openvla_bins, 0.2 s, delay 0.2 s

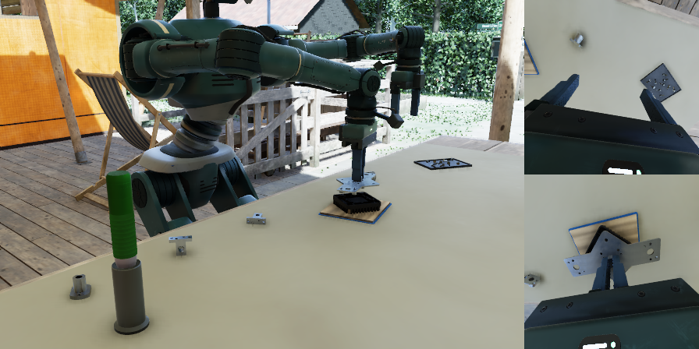R 220 0 1096, 0 96 26, -48 23 -85, 7. L 406 -172 1358, 1 96 27, 67 -20 71, 110. Base. Camera 379, -1 -96 -26

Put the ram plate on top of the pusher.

128 132 129 128 128 128 1 128 128 128 128 128 128 255 128 128 128
